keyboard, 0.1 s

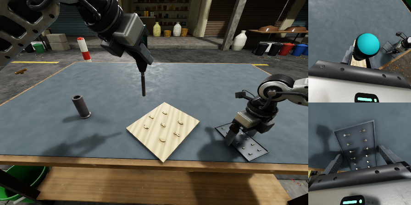R 319 363 266, 0 100 0, 94 0 33, 110. L -31 100 339, 43 71 56, 79 0 -61, 35. Base. Camera 377, 0 61 80, 100 0 0

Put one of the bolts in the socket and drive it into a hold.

R> r2 L> x35
